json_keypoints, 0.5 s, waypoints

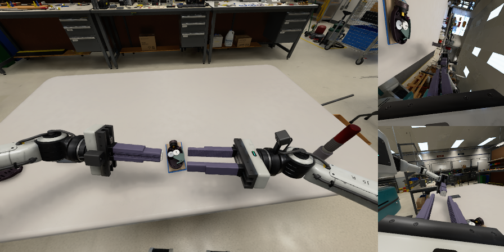R 337 1 194, 0 100 0, 96 0 -28, 42. L 348 95 188, 0 -99 -11, 42 -10 90, 5. Base. Head 2 47. Camera 149 3 520, 68 2 -73, 3 -100 0
{"right": {"points": [336.6, -118.8, 193.2, 307.3, 1.3, 202.4, 366.5, 1.2, 185.2]}, "left": {"points": [348.1, 214.6, 201.2, 353.1, 94.1, 199.6, 342.8, 96.5, 177.3]}, "base": [0.0, 0.0, 0.000], "head": [0.033, 0.824]}

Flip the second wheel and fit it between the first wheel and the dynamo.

{"right": {"points": [336.9, -118.7, 193.4, 307.5, 1.4, 202.2, 366.8, 1.3, 185.0]}, "left": {"points": [340.4, 174.2, 199.5, 345.3, 54.2, 208.3, 335.3, 54.1, 191.0]}}
